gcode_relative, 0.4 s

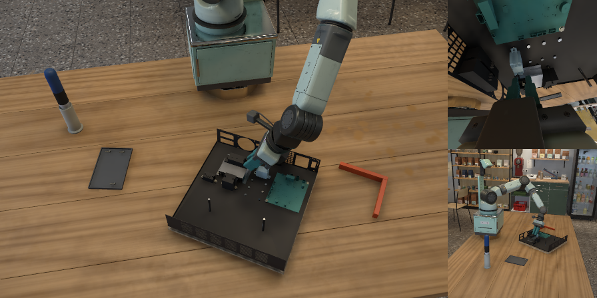R 417 -9 65, -26 -42 -87, 84 -53 1, 15. Camera 1050 -164 892, -64 8 -76, 15 99 -2

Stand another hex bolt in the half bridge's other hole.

G91 G1 X-9.1 Y-27.2 Z29.2 A0.3 B-13.1 C-11.1 S11.1
